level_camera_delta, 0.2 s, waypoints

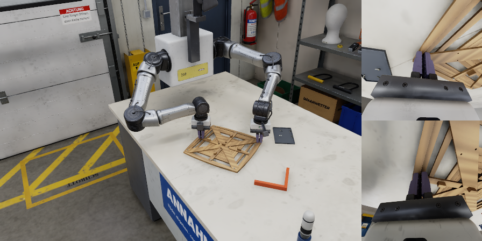R 55 866 1315, 0 100 0, 98 0 -19, 5. L 344 871 1257, 0 100 0, -98 0 18, 5. Base. Camera 896, -3 51 86, 100 6 0

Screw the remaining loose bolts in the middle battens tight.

R500502500500556500501 L500518504500553500495 B500500500
